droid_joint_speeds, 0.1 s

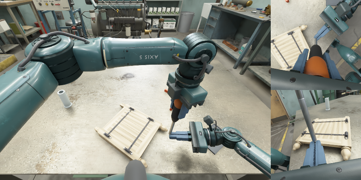R joints 2 50 -26 100 -54 54 -93, 382 -154 96, 17 95 -24, 98 -18 0, 2. L joints 97 -9 -89 79 -84 90 18, 383 -141 261, 1 -2 -100, -94 -33 0, 37. Torso joints 408. Base. Head 0 41. Camera 114 0 584, 75 0 -66, 0 -100 0

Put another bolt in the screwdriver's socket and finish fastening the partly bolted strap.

[0.00, 0.00, 0.00, 0.00, 0.00, 0.00, 0.00, 1.00, -0.01, 0.00, 0.02, 0.00, -0.01, 0.02, -0.50, 0.75, 0.000, 0.000, 0.000, 0.00, 0.00, 0.00]
